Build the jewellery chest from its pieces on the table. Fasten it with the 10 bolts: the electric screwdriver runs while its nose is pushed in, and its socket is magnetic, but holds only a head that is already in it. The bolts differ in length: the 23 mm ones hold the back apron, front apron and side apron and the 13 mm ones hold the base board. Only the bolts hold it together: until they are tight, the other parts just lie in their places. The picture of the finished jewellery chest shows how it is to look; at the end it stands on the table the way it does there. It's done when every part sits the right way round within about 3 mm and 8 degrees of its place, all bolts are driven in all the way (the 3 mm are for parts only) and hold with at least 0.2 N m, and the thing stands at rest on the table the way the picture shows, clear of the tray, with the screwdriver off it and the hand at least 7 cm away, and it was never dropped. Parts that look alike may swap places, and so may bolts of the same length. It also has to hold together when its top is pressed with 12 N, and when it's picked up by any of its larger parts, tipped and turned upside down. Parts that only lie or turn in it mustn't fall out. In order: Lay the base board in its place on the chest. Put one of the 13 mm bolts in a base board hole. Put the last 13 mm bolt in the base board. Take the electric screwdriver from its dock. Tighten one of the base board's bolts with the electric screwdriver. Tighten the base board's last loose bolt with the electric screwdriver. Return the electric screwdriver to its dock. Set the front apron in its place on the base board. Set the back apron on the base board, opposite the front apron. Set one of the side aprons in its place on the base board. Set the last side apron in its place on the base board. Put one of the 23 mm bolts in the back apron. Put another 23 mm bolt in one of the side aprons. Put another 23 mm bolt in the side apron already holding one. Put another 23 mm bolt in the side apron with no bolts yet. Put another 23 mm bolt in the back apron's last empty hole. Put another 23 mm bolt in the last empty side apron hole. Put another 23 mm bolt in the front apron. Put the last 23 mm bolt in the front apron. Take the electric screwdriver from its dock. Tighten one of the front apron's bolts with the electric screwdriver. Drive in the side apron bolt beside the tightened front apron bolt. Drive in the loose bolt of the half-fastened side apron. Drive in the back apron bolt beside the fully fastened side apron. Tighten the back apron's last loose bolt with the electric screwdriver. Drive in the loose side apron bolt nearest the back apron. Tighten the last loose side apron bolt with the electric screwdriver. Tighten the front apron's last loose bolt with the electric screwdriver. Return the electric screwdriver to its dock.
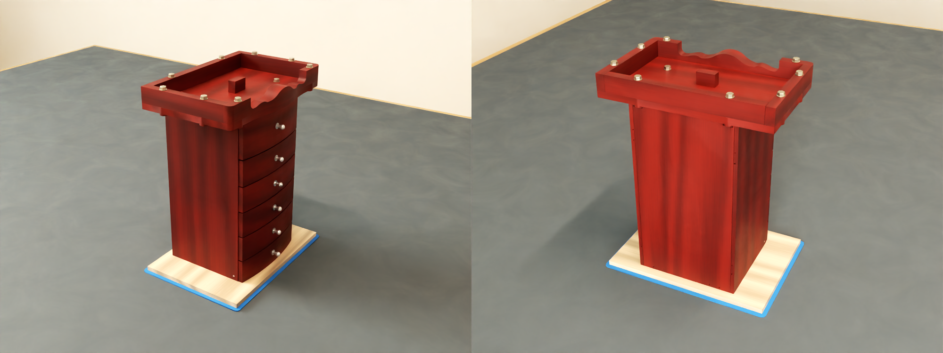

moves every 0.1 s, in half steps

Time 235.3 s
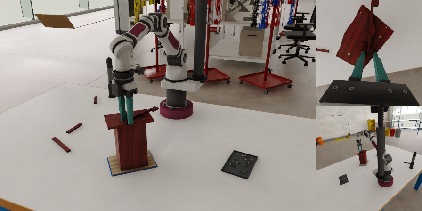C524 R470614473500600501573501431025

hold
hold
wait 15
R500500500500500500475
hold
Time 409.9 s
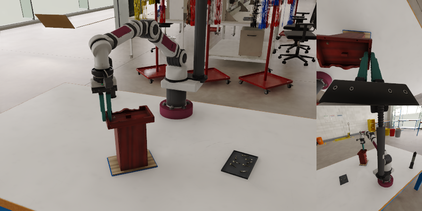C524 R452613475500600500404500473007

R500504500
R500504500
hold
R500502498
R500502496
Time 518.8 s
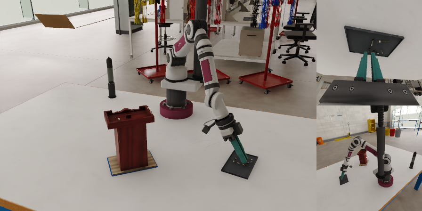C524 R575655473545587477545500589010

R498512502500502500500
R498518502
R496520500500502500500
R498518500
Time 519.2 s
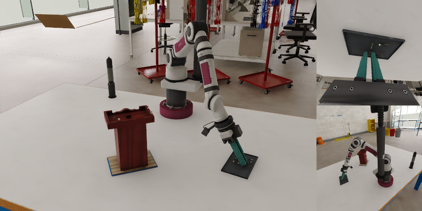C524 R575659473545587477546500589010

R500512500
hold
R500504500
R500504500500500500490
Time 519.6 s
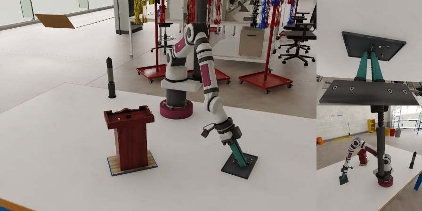C524 R574660473545586477546500589010

hold
hold
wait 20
R500500500
R500492500
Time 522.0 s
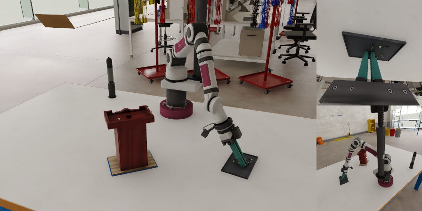C524 R574660473545586477546500589006

R496476502500500502500
R484456502499498506500
R467442504499494510500
R447434506498488514500
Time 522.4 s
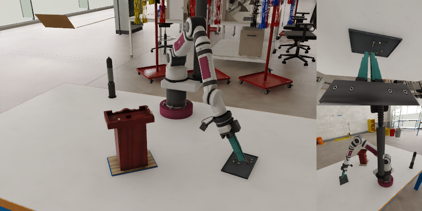C524 R571652473542588476544503590006

R431430506498486520500
R422430509497486524500
R418432509497486526500
R418432509497486528500
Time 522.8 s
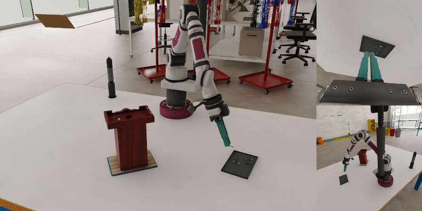C524 R556637475531592477534511593006

R417432509497486530500
R417432507496488532500
R415432507496488532500
R415432507496490534500
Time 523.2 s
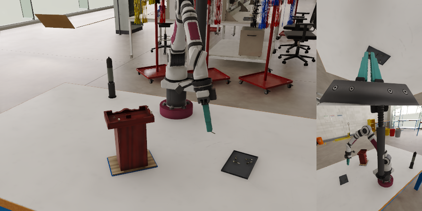C524 R540624476514596476522520595006

R413434506496490536500
R415438507498492536500
R427448504498494532500
R449464504499496524500
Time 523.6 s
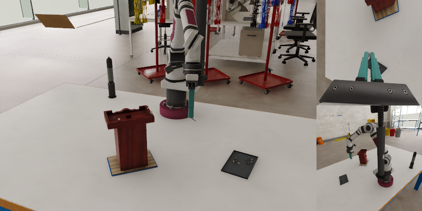C524 R523611477494596474511527596006

R470480503498496514500
R486492500499498506500
hold
hold
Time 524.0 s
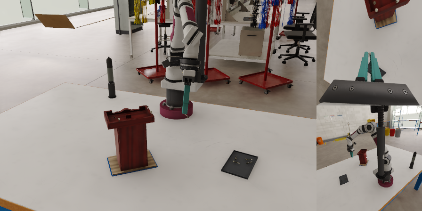C524 R519609478489596473508528596006

hold
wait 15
R494496501500500502500
R484490500499498508500
R464480502498498516500
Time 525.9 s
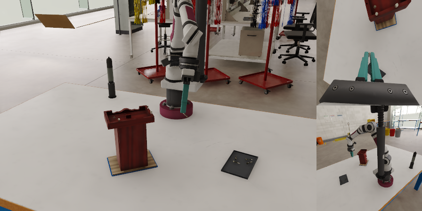C524 R517607478486595473506528596006

R437466503497496526500
R417456505498494536500
R403452505497492542500
R397458505499492544500
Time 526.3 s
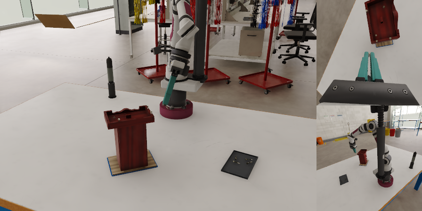C524 R500599479465589470495530595006

R393466506501492544500
R391476506505494543500
R388488508507494543500
R392500508509494541500
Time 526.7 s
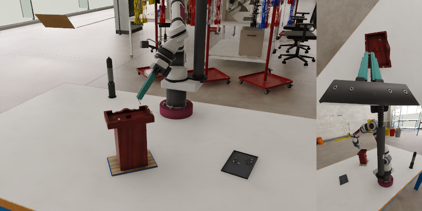C524 R478595480443577471482523596006

R398508509512492540500
R407512508514494536500
R415516507513496532500
R427518504511496527500
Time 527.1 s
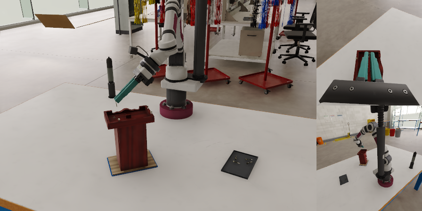C524 R459598481428564474474510596006

R441518503510496521500
R457520503506496515500
R476524501503498510500
R490524501
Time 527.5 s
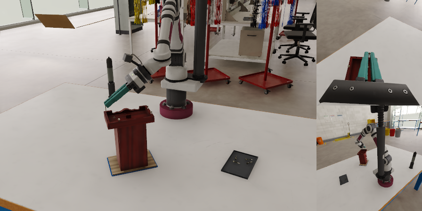C524 R451602482422558475472503596006

R496520502
R498512500
R500506500
hold
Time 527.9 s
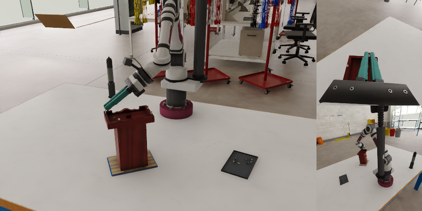C524 R451604482422558475472503596006

hold
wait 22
R500500498502498500500
R500504498
R500510498500500500500
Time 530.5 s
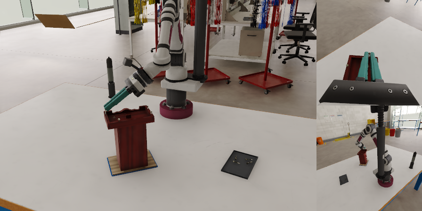C524 R451605481422558475471502596006

R500512500
R500508500
hold
hold
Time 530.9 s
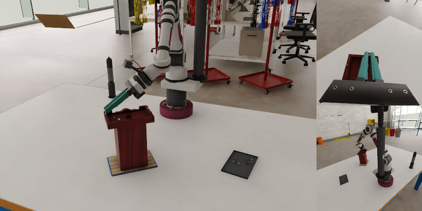C524 R451606481422558475471503596006

hold
hold
hold
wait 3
R500504500
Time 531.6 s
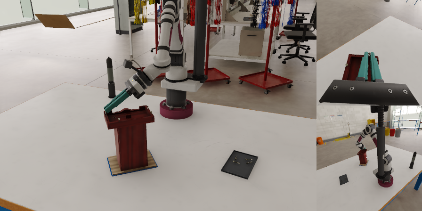C524 R451606481422558475471503596006

R500510500
R500512500
R500512500500500500514
R500508500500500500506
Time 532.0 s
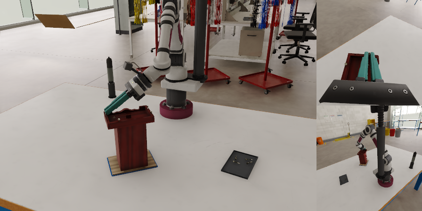C524 R451608481422558475472503596006

hold
hold
hold
R502496500
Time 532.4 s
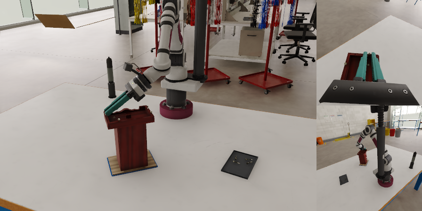C524 R451609481422558475472503596012

R506490501
R508482501
R510476503
R506474503
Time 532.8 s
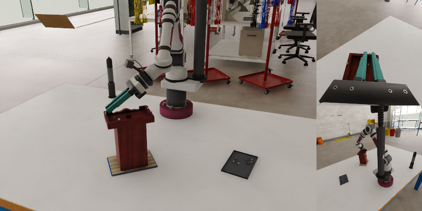C524 R453605482422558475471503596012

R502476502
R500484500
hold
hold
